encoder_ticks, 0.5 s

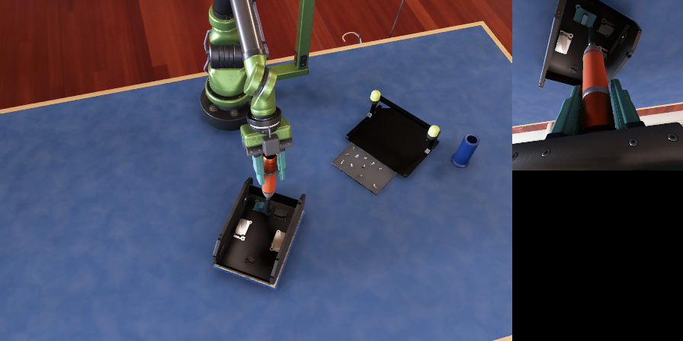R joints 13 -1 14 120 -11 47 -14, 383 7 199, 36 1 -93, -2 100 1, 34. Camera 962 -178 1086, -55 15 -82, 26 97 0
2200,2031,2205,3413,1925,2584,1892,34

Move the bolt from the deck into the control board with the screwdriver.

2200,2034,2205,3411,1925,2583,1893,0
